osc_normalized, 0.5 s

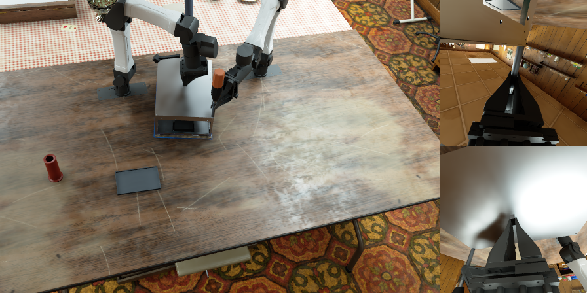R 209 -80 905, 1 17 -98, -97 25 3, 7. L 379 -16 937, 61 -78 -12, 79 62 -3, 10. Camera 1401 -410 2071, -58 25 -78, 29 95 9

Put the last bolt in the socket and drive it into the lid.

[0.039, 0.022, 0.001, 0.003, -0.007, 0.000, 1.00, 0.040, 0.020, 0.006, -0.002, -0.002, -0.004, 1.00]
